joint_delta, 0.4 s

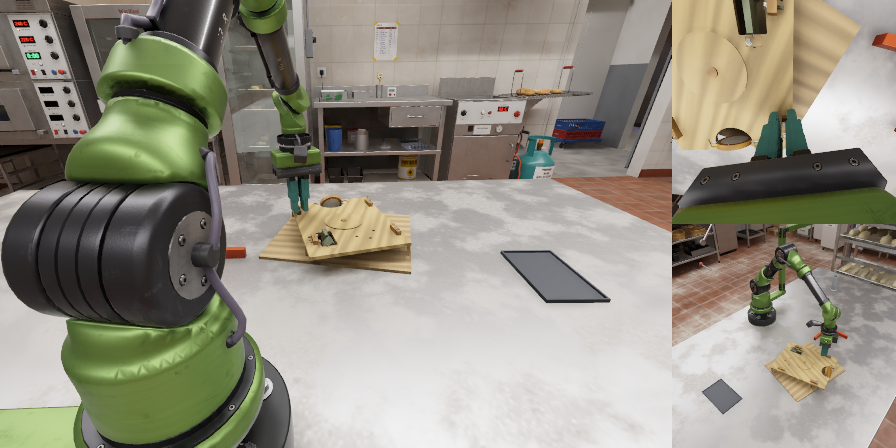R joints 10 38 4 90 -20 61 -43, 471 -59 59, 0 -1 -100, -38 93 -1, 11. Camera -174 -122 314, 90 -2 -43, -3 -100 -1

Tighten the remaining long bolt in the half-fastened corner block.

R561508579494438507180500
